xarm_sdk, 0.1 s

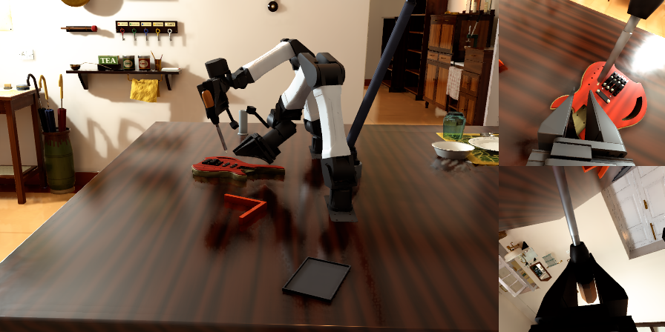R 440 23 963, 15 98 -16, -93 19 30, 27. L 361 33 847, 78 23 -59, 27 -96 -2, 24. Camera 263 1599 1262, 4 -96 -28, -100 -4 1
right.set_servo_cartesian([439.8, 23.1, 963.4, 118.3, 69.8, -161.9])
right.set_gripper_position(310)
left.set_servo_cartesian([360.8, 32.6, 847.0, -178.2, -53.9, 14.0])
left.set_gripper_position(276)

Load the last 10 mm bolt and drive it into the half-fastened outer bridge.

right.set_servo_cartesian([437.7, 6.9, 964.8, 126.3, 74.5, -162.6])
right.set_gripper_position(192)
left.set_servo_cartesian([360.7, 32.6, 847.2, -178.2, -53.9, 14.0])
